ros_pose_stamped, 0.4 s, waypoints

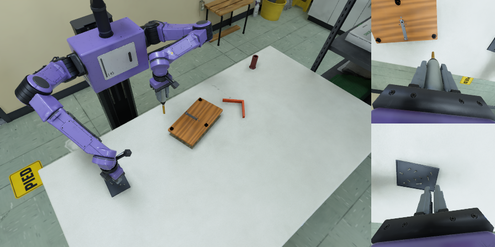R 570 -308 113, -1 0 -100, 97 26 -1, 10. L 410 67 268, -1 0 -100, 0 -100 0, 32. Base. Camera 1096 -344 1088, -47 38 -79, 63 78 0
right_pose: {position: {x: 0.5696, y: -0.3081, z: 0.1130}, orientation: {x: -0.608, y: -0.794, z: 0.002, w: 0.005}}
right_gripper: {position: 0.0105}
left_pose: {position: {x: 0.4095, y: 0.0671, z: 0.2684}, orientation: {x: 1.000, y: -0.001, z: -0.005, w: 0.000}}
left_gripper: {position: 0.0321}
base: {forward: 0.0000, left: 0.0000, turn_left: 0.000}

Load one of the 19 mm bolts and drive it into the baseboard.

right_pose: {position: {x: 0.5636, y: -0.3081, z: 0.1175}, orientation: {x: -0.608, y: -0.794, z: 0.001, w: -0.001}}
left_pose: {position: {x: 0.4022, y: 0.0664, z: 0.2720}, orientation: {x: 1.000, y: -0.001, z: 0.000, w: 0.001}}
left_gripper: {position: 0.0000}
base: {forward: -0.0016, left: 0.0000, turn_left: 0.000}
